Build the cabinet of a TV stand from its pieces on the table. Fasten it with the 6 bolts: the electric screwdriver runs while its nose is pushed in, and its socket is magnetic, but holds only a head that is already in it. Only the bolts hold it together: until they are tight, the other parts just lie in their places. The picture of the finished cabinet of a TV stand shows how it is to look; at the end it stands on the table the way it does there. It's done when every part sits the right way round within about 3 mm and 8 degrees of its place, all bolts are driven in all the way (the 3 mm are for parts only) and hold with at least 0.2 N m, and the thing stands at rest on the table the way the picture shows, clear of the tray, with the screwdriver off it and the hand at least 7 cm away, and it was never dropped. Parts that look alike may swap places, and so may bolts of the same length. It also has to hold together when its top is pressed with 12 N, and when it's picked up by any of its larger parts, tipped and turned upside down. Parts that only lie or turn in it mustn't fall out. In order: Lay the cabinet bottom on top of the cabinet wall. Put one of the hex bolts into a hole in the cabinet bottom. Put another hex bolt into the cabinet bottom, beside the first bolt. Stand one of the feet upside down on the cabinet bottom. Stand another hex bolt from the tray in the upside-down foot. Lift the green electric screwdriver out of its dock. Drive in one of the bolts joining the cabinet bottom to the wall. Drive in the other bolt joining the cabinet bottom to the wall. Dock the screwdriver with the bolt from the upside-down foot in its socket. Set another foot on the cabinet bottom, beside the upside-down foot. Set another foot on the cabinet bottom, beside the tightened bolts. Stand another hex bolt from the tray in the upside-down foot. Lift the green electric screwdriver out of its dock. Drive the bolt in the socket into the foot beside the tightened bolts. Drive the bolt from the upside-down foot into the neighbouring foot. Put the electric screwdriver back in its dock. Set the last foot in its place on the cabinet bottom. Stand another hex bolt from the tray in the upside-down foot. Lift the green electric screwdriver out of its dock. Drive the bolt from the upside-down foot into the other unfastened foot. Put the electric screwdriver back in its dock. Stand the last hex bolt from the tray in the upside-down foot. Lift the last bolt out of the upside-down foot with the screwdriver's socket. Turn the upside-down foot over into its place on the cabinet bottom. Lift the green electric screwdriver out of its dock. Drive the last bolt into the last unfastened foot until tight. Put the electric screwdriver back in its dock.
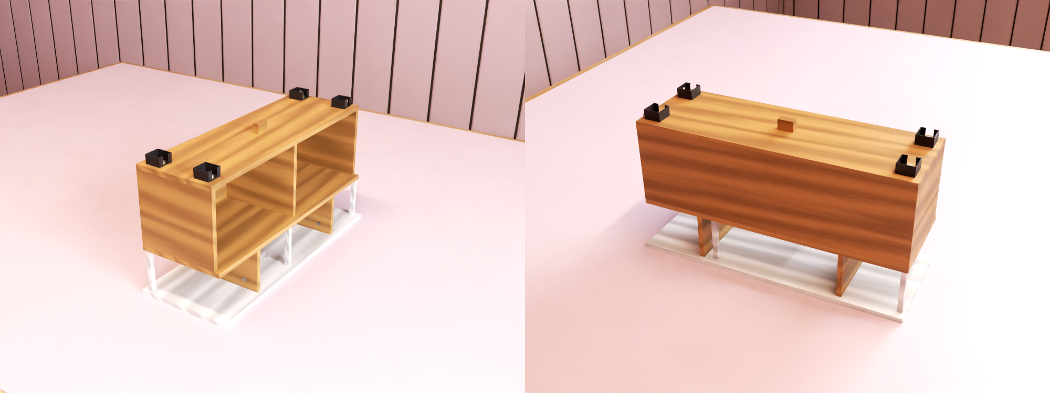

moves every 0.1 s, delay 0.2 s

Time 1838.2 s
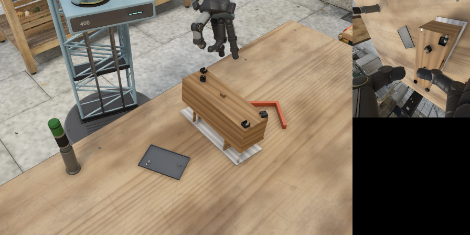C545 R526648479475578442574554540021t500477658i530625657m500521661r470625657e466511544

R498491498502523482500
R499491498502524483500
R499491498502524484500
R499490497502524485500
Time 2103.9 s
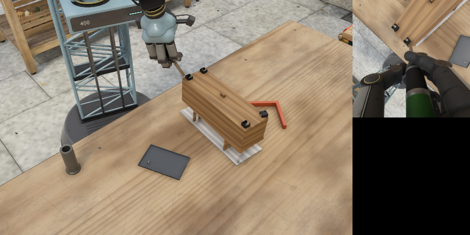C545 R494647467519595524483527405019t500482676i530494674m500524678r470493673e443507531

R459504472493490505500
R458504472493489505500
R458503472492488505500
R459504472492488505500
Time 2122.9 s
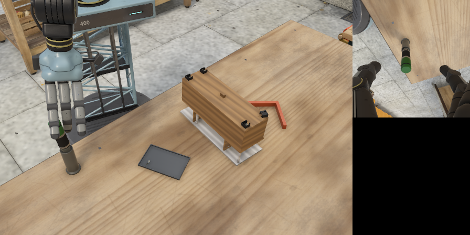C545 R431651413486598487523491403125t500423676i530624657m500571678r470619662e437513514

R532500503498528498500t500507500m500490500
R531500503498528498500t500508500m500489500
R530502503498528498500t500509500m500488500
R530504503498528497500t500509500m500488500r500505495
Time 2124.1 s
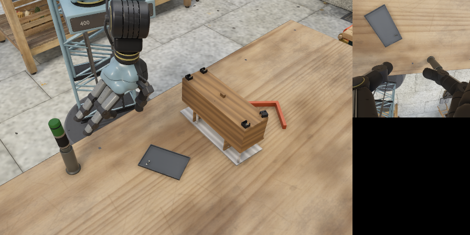C545 R467661417485599498417486446057t500450675i530624657m500530661r470619662e467525512

R512528501498528497500t500511485m500489500
R510530501498527498500t500510490m500490500
R507530501498527498500t500508495m500495500
R506530500498527498500t500507499m500496500
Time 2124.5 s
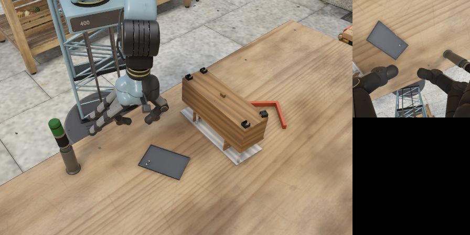C545 R473673417488599501402488483030t500465659i530624657m500518660r470619662e476533508

R505530501498528497500t500506500m500498500
R505530501498528497500t500506501
R505531501498528498500t500508500
R506532501498527498500t500510500
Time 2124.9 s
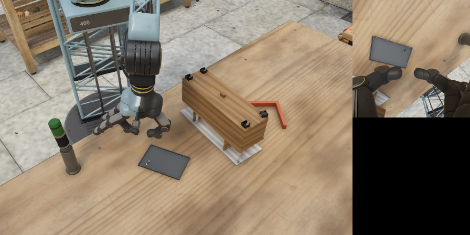C545 R475685417492600502403492524020t500472658i530624657m500515660r470619662e482541504

R506535501498525498500t500506500
R504536500498522498500t500505500
R504534500498515498500t500501500e512522490
R504530501499509499500t500502498i500498502m500495497r500504496
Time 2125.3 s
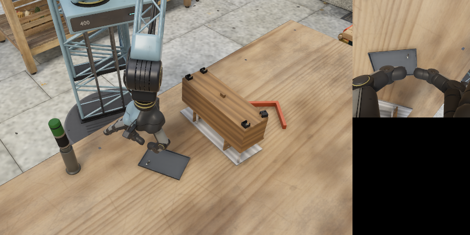C545 R478699418495600502418494557012t500479658i530624657m500515660r470619662e488550499

R502523501499504499500t500506496i500495505m500489494r500501499
R501517500500502500500t500508495i500493506m500486492r500497503
R499509500i500492506m500491495r500494504
Rt500499502i500504496m500509505r500505496
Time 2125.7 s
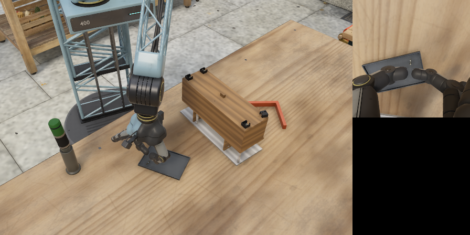C545 R479710418496600502423496564000t500484656i530621660m500506655r470617664e491557496

Rr500508493
Rm500509505r500510491
hold
Rr500505496
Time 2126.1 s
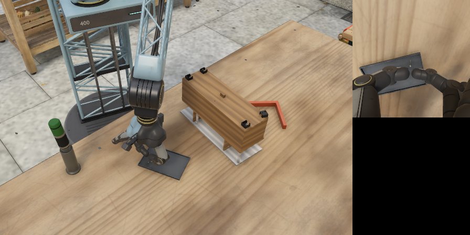C545 R479711418496600502423495564006t500484657i530624658m500513660r470621661e491558496

hold
hold
hold
hold
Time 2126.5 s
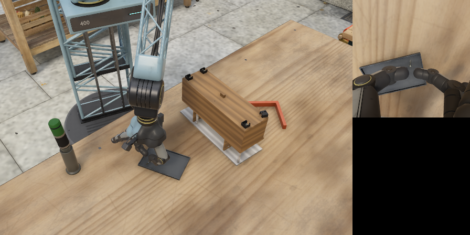C545 R479711418496600502423495564008t500483658i530624657m500514660r470623659e491558496

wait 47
R500501500
R500503500
R500504500
R500505500
R500505500
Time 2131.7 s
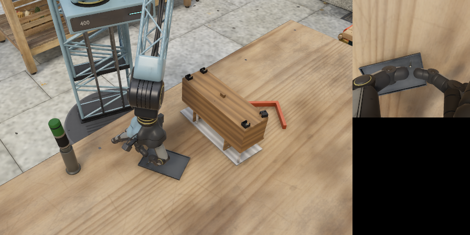C545 R479712418496600502423495564008t500483658i530624657m500514660r470623658e492558495

R500506499
R500505499
R499505500
R499504501
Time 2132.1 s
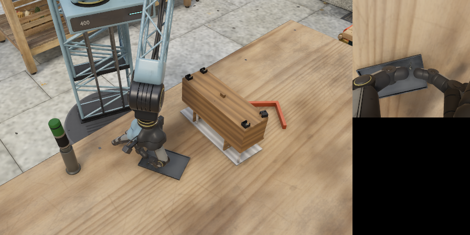C545 R479714417496600502423495564008t500483658i530624657m500514660r470623658e492560494

R499505501
R500505500
R500504500
R500504500
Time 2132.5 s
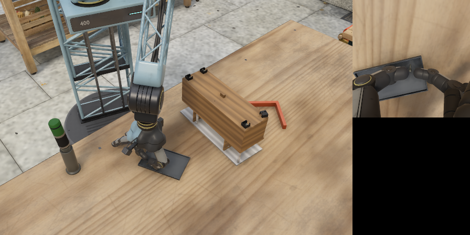C545 R478716418496600502423495564008t500483658i530624657m500514660r470623658e492561493

R500504501
R500504501
R500500500
Rt500500501
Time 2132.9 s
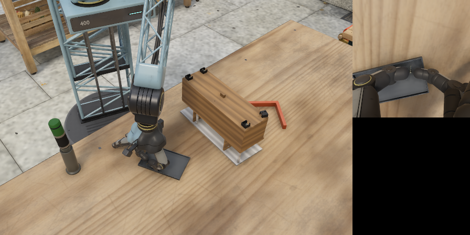C545 R479717418496600502423496564008t500483657i530624657m500514660r470623658e492562493

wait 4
Rt500502501m500498500
Rt500505500m500495500
hold
Rt500504500m500495500
Rt500501500m500499500
R500498500i500498502m500497498r500500499
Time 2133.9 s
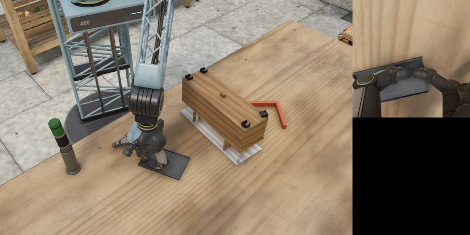C545 R479717418496600502423496564000t500487658i530624657m500511660r470623658e492562493

R500495500t500500499i500495504r500498502
R500492500t500501499i500494505r500497502
R500491500i500494505r500499501
R500494500i500495504m500498499r500499501
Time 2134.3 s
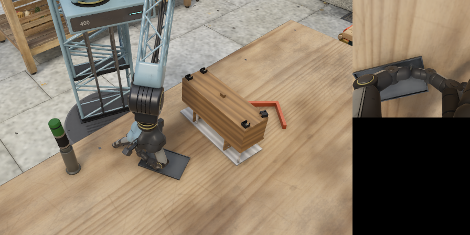C545 R479715418496600502423495564000t500487658i530621660m500510660r470620662e492560494

Ri500495504
Ri500496503
hold
Ri500498502
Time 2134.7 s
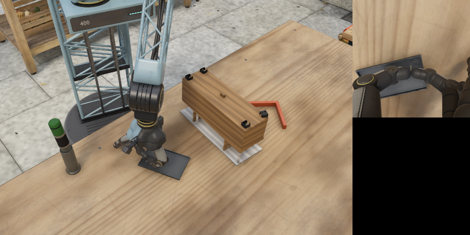C545 R479714418496600502423495564000t500487658i530615665m500510660r470618663e492560494

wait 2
Ri500499500
Ri500501499
Ri500500499
hold
Ri500499500
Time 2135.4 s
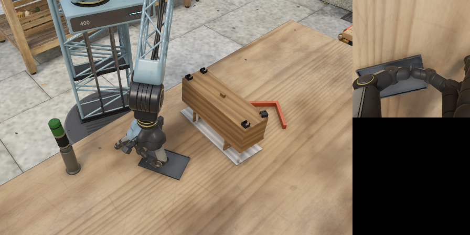C545 R479714418496600502423495564000t500487658i530613666m500510660r470618663e492560494

R500499500m500498500
R501491500500499499500
R501481500500498499500
R503470501500491500500m500498499
R505465501500484500500
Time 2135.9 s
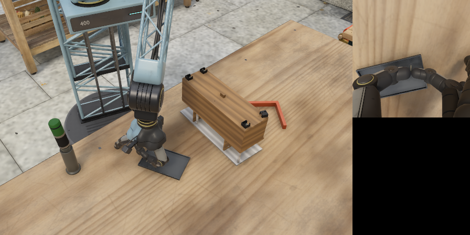C545 R479711417497600502423496563000t500487658i530612666m500510660r470618663e490557495

R506464501500477500500
R505468501500473500500
R507472501500471500500
R508474502500470500500
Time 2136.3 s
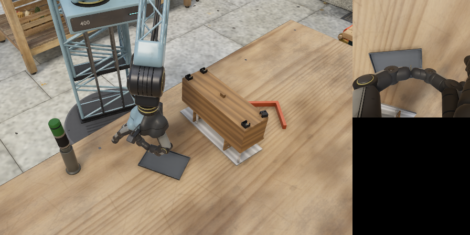C545 R481699418496600501412496547000t500487658i530612666m500510660r470618663e488549500

R508474502500470500500
R509474502500471500500
R512475503501471500500
R514477504501471500500
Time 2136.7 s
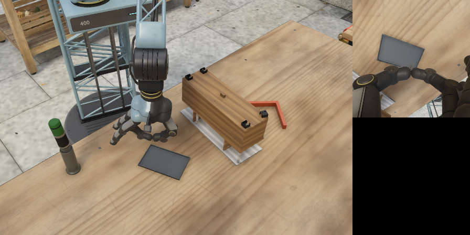C545 R484687419497600499400497500000t500487658i530612666m500510660r470618663e480538505

R517479503500471500500
R519481504500471500500
R521484505500470500500
R522486505500470500500
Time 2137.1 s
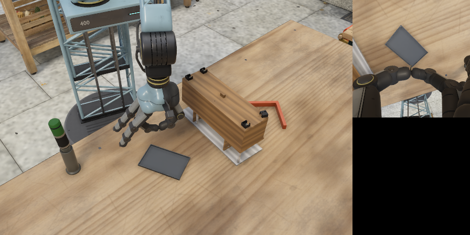C545 R490677420497600497409496459000t500487658i530612666m500510660r470618663e475532508

R523489506500471499500
R525491506501471499500
R526493506500471500500
R526495506500471500500
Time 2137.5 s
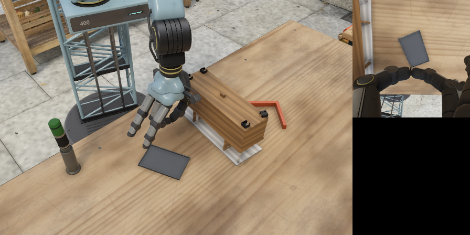C545 R498673422498600496430496429000t500487658i530612666m500510660r470618663e473530509

R526497507500471499500
R526497507500470499500
R526498506500470500500
R527498507500471500500
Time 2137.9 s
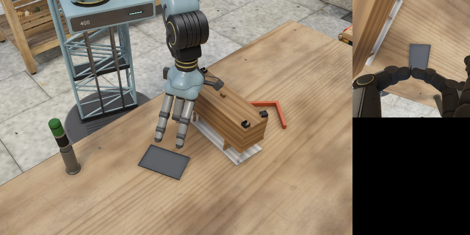C545 R509670424500600496466497406000t500487658i530612666m500510660r470618663e471529509

R526500507500471499500
R526499507500471499500
R527499506500471500500
R529500506500471500500
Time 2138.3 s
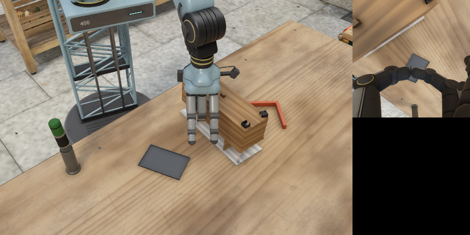C545 R521670427502600497513496401000t500487658i530612666m500510660r470618663e470530507

R532503507500473499500
R534506509500476499500
R531509509500484500500
R524509507500492500500
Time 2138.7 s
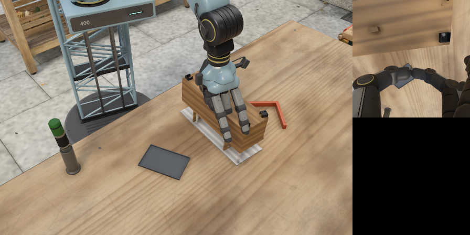C545 R532670430503600498547496412000t500487658i530612666m500510660r470618663e471532504

R513510504
R505509501
hold
hold
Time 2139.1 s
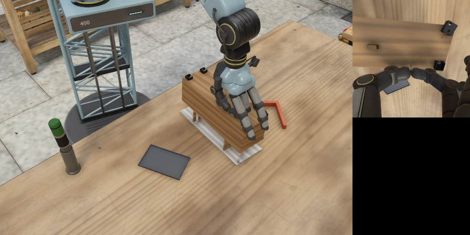C545 R542674432503600498561497420000t500487658i530612666m500510660r470618663e476537502

hold
hold
hold
R500500500500499500500
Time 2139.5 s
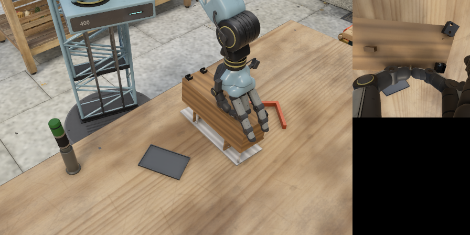C545 R542675432504600498560496420000t500487658i530612666m500510660r470618663e476537502

hold
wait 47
R499502500
R499504499
R499504499
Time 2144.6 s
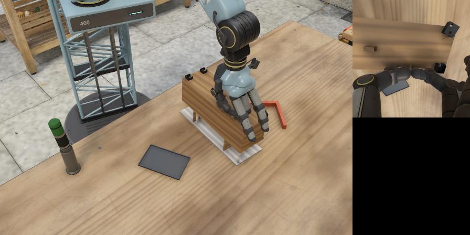C545 R542675432504600498561496421000t500487658i530612666m500510660r470618663e476538502

hold
Rm500499500
R500500500t500499500m500501500
hold
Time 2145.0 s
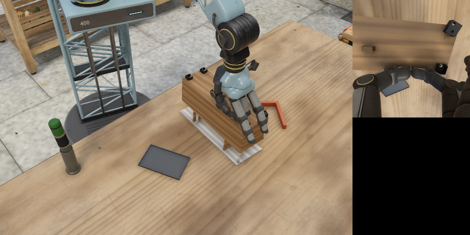C545 R542676432504600498561496421000t500487658i530612666m500510660r470618663e477538502

Rm500501500
Rt500498500m500502500
Rt500497500i500503498m500504500r500502499
Ri500508495r500504497
